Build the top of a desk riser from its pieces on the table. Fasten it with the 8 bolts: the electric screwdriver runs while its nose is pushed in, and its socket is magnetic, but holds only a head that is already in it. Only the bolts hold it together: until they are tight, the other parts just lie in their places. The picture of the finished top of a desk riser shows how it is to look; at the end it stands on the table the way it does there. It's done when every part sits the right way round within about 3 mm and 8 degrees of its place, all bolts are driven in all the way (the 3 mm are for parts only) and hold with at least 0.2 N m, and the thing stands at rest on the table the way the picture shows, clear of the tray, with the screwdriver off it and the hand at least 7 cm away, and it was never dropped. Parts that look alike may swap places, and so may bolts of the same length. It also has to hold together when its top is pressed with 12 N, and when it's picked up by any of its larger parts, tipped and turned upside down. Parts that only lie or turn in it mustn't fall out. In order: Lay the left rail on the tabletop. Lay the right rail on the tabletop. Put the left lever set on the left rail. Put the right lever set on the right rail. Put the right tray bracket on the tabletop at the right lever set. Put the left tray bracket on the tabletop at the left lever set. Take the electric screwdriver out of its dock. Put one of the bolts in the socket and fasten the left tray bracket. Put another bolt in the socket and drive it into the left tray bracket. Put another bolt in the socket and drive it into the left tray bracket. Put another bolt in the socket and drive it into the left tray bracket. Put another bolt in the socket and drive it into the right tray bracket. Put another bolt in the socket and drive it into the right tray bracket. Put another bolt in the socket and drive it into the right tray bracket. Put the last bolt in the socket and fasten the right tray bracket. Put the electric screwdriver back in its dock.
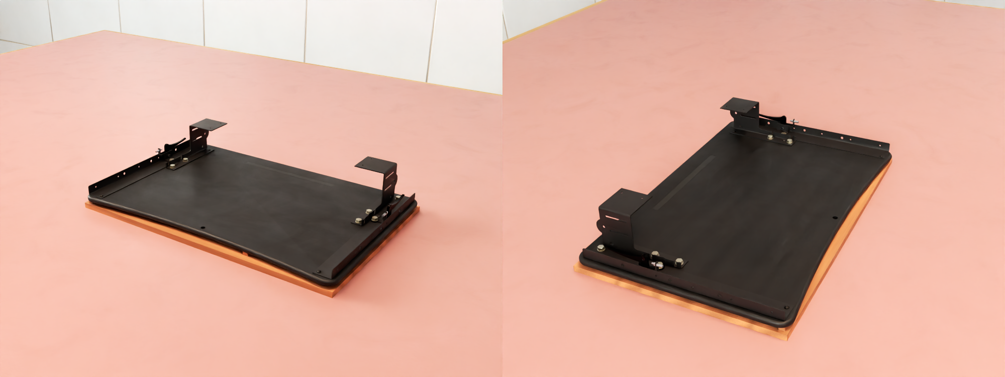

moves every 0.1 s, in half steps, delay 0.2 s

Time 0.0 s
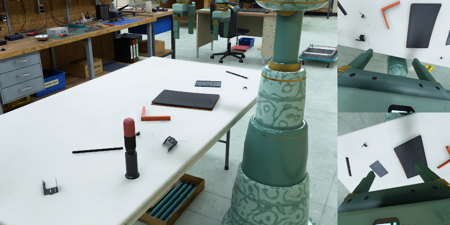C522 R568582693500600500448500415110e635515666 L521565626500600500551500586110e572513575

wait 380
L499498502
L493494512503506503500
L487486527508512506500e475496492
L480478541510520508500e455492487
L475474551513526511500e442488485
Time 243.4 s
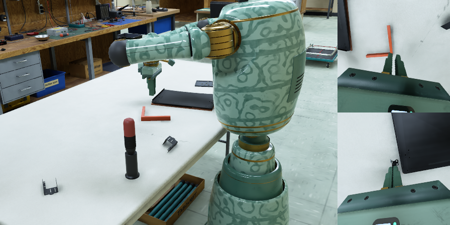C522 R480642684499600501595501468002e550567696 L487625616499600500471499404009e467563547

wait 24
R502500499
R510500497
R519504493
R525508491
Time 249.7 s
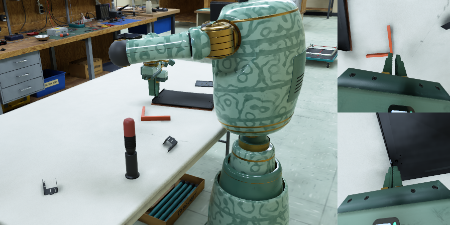C522 R487651681498600501595502468002e555572699 L487625616499600500471499404009e467563547

R502500501
hold
R500500500
R498500501
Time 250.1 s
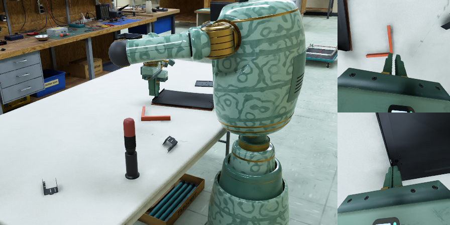C522 R487651681498600501595502468002e555572699 L487625616499600500472499404009e467563547

R498500499
hold
hold
R499500498
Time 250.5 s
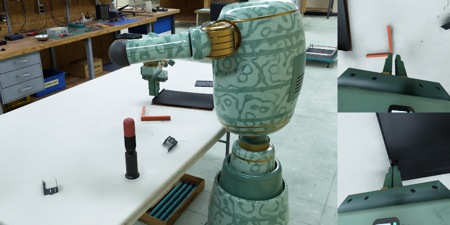C522 R487651681498600501595502468002e555572699 L487625616499600500472499404009e467563547

hold
R499502498
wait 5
R499502498498500501515
R499502498498500501507
hold
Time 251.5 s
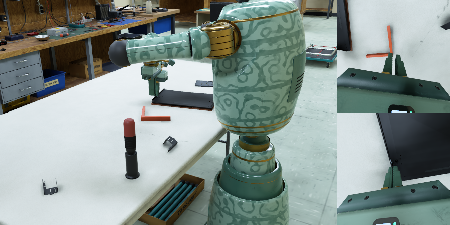C522 R487651681498600501595502468002e555572699 L487625616499600500472499404009e467563547

hold
hold
hold
hold
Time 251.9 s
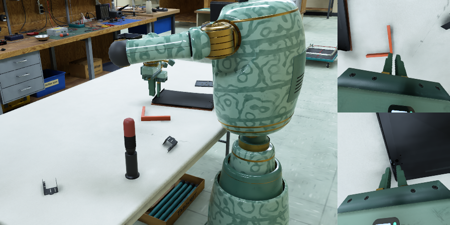C522 R487652681498600501595502468017e555572699 L487625616499600500472499404009e467563547

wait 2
R502496499
R502492499500500500508
R502484499
R502476499500500500522
